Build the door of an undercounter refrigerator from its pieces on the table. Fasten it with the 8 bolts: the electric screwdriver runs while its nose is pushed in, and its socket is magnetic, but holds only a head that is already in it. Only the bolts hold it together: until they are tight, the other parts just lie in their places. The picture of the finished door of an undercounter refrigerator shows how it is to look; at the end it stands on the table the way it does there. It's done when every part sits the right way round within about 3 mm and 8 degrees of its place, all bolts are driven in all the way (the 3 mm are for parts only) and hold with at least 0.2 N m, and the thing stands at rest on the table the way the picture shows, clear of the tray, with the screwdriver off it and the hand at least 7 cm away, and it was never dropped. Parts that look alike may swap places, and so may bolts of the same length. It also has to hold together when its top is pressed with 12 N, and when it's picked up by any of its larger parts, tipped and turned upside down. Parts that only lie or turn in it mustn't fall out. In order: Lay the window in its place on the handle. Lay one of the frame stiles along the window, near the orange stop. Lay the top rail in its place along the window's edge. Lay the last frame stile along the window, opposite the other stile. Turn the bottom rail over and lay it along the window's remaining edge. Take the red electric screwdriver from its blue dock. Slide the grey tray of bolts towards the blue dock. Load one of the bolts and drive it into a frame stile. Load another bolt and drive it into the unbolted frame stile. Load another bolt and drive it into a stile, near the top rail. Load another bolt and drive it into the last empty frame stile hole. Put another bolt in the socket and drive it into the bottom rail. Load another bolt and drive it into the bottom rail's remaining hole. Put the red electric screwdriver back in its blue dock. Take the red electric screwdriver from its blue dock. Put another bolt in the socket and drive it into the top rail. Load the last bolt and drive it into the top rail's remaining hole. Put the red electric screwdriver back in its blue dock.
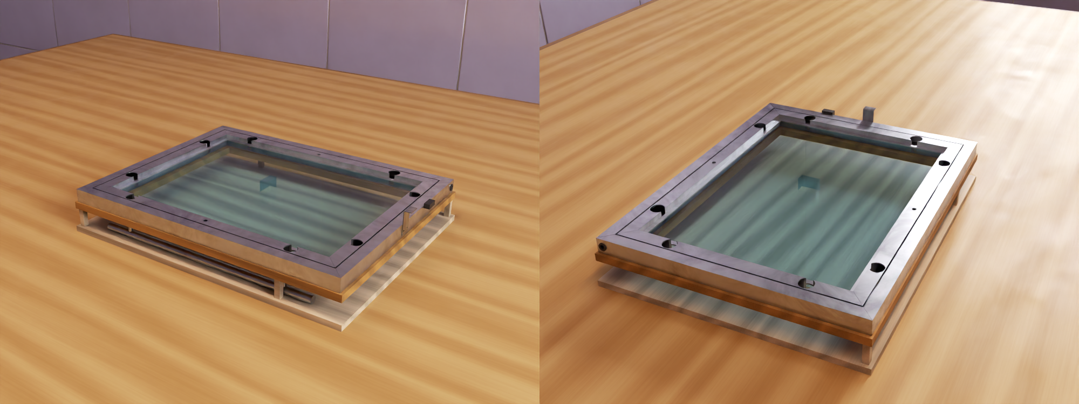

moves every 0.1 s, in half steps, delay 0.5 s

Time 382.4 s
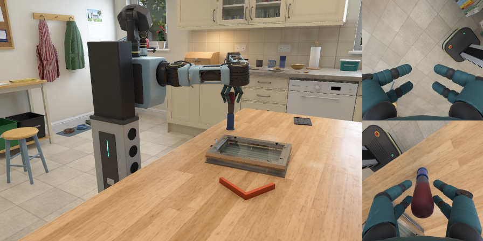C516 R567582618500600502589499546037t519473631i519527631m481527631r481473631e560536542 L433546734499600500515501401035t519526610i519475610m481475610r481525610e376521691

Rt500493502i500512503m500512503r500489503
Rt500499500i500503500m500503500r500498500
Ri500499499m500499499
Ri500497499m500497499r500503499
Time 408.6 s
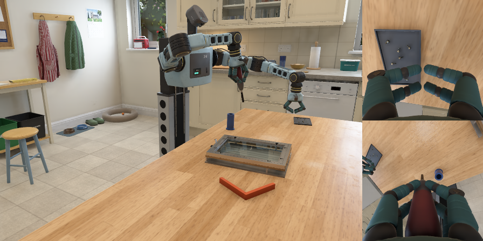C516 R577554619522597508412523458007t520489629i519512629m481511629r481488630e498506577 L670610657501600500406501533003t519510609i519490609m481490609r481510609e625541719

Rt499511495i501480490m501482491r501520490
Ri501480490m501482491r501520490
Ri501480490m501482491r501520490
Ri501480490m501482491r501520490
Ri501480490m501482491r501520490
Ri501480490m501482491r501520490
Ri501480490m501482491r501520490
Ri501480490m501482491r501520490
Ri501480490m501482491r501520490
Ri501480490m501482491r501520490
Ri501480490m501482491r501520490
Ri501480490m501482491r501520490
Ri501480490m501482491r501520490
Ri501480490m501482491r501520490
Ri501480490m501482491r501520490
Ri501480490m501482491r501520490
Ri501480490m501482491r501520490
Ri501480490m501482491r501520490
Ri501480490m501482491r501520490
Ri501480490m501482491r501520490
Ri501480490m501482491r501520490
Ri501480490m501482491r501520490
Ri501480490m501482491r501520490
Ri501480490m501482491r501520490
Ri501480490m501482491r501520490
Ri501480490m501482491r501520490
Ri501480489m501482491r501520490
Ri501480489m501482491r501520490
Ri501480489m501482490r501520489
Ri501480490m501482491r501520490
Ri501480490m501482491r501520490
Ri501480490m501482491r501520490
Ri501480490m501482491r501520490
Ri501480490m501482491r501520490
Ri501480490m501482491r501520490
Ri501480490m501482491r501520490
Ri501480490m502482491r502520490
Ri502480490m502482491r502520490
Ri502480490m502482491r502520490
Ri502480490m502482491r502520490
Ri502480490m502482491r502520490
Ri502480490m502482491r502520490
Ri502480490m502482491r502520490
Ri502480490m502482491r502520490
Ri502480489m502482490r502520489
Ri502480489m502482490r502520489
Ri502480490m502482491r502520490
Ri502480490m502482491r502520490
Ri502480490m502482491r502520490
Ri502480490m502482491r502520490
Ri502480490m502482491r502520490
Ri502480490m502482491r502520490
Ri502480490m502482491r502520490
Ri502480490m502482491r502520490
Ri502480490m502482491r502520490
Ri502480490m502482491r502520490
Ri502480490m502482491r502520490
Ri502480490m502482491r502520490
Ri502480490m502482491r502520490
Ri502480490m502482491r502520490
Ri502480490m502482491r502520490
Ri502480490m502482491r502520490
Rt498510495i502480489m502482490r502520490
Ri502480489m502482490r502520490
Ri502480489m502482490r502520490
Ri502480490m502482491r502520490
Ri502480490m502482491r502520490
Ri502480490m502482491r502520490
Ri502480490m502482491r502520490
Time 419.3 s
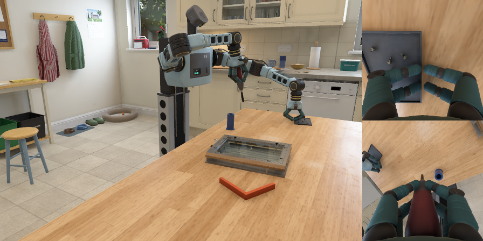C516 R577554619522597508412523458008t519488629i519512629m481511629r481488629e498506577 L670622655501600500406501534003t519510609i519490609m481490609r481510609e623547713

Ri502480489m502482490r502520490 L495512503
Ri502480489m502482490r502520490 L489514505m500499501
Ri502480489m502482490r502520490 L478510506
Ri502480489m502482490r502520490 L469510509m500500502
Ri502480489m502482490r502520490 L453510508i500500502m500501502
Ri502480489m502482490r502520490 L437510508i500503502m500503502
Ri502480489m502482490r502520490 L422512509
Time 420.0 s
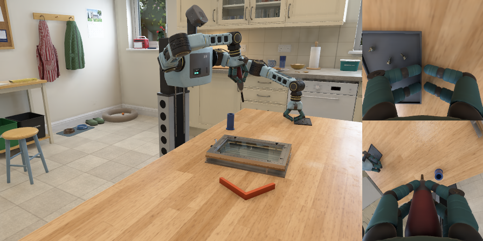C516 R577554619522597508412523458008t519488629i519512629m481511629r481488629e498506577 L670623655501600500406501533003t519510609i519490608m481490608r481510609e623547713

Ri502480489m502482490r502520490 L412512512i500506501m500506501
Ri502480489m502482490r502520490 L410512511i500506501m500505501
Ri502480489m502482490r502520490 L407512510i500507501m500506501
Ri502480489m502482490r502520490 L405510511
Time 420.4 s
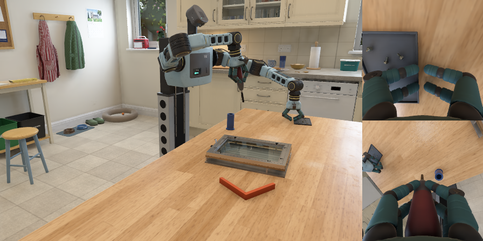C516 R578554619522597508412523458008t519488629i519512629m481511629r481488629e498506577 L668622656502600500406502533008t519510609i519486609m481486609r481510609e624547717

Ri502480489m502482490r502520490 L403510512i500506501
Ri502480489m502482490r502520490 L403510512
Ri502480489m502482490r502520490 L403510512i500504500
Ri502480489m502482490r502520490 L405510511i500504500m500502500
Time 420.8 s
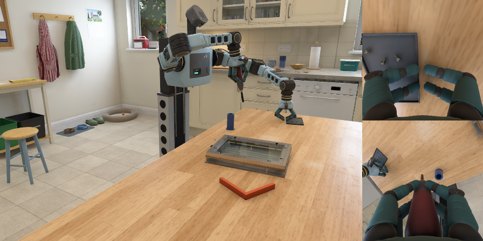C516 R577554619522597508412523458008t519488629i519512629m481511629r481488629e498506577 L656622657502600500406502533006t519510609i519487609m481488609r481510609e625546725

Ri502480489m502482490r502520490 L405510511
Ri502480489m502482490r503520490 L405510511
Ri502480489m502482490r503520490 L404510509m500501500
Ri502480489m502482490r503520490 L404510509i500503499
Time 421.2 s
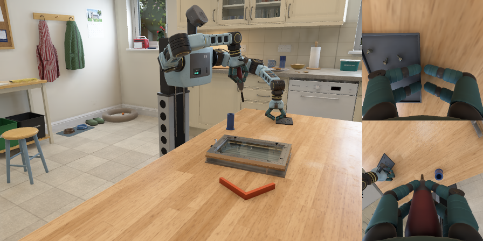C516 R577554619522597508412523458008t519488629i519512629m481511629r481488629e498506577 L642622658502600499406502533003t519510609i519490610m481491610r481510609e625546731

Ri502480489m502482490r503520490 L404508509
Ri502480489m503482490r503520490 L405508511
Ri502480489m503482490r503520490 L405508511i500502500m500500501
Ri503480489m503482490r503520490 L407508510i500502500m500499500
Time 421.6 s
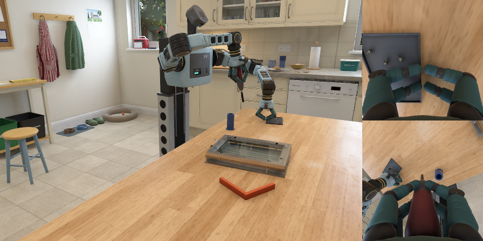C516 R577554619522597508412523458008t519488629i519512629m481511629r481488629e498506577 L628622660502600500406502533002t519510609i519491610m481491610r481510609e624547734

Ri503480489m503482490r503520490 L407508510
Ri503480489m503482490r503520490 L411508510
Ri503480489m503482490r503520490 L418508509
Ri503480489m503482490r503520490 L430508507
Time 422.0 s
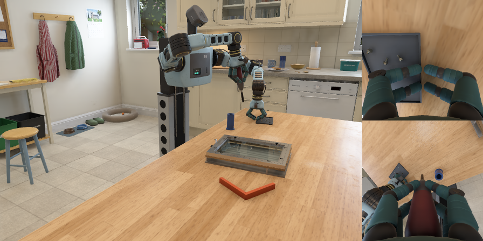C516 R577554619522597508412523458008t519488629i519512629m481511629r481488629e498506577 L613622661502600500406502533002t519510609i519491609m481491609r481510609e624549734

Ri503480489m503482490r503520490 L444508508
Ri503480489m503482490r503520490 L461508506
Ri503480489m503482490r503520490
Ri503480489m503482491r503520490 L484508503m500500501
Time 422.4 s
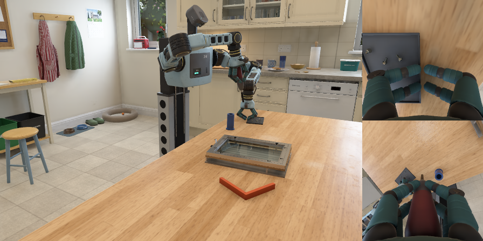C516 R577554619522597508412523458008t519488629i519512629m481511629r481488629e498506577 L599622662502600500406502533004t519510609i519490609m481490609r481510609e623551733

Ri503480489m503482491r503520490
Ri503480489m503482490r503520490
Ri503480489m503482490r503520490 Lm500500502
Ri503480489m503482490r503520490 Lt500506500i500497501m500494502r500505500
